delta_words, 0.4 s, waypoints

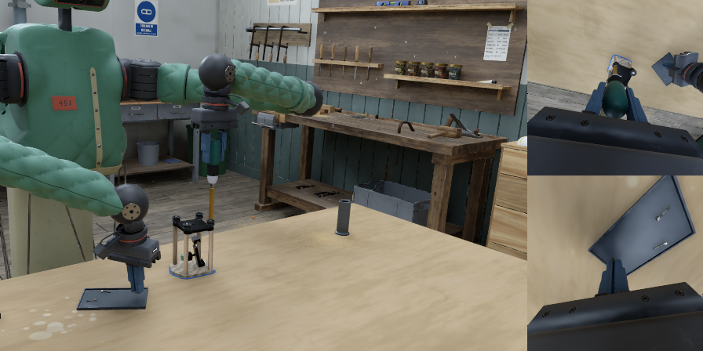R -260 551 1114, 6 99 13, -93 1 36, 2. L -111 275 1290, -1 100 0, -75 -1 -66, 34. Camera 1344, 1 24 97, 100 -5 0

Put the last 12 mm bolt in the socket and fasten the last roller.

R left 3 up 26 away 6 tipaway 3 ccw 20 tipright 11 close 2 L up 1 close 10
